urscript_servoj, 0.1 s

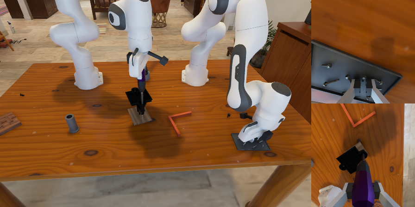R joints 23 -1 20 127 1 55 -32, 444 -5 289, 0 -1 -100, 96 -26 0, 32. L joints -2 36 -12 122 18 24 -8, 597 505 17, 0 0 -100, -34 94 0, 9. Camera 1118 3 669, -78 6 -63, 7 100 1
servoj([0.3949, -0.0237, 0.3498, 2.2117, 0.0105, 0.9548, -0.5632]) # right
rq_move(153) # right
servoj([-0.0309, 0.6199, -0.2021, 2.1379, 0.3056, 0.4112, -0.1327]) # left
rq_move(226) # left

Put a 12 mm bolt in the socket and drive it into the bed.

servoj([0.3953, -0.0208, 0.3504, 2.2207, 0.0081, 0.9391, -0.5607]) # right
rq_move(179) # right
rq_move(225) # left
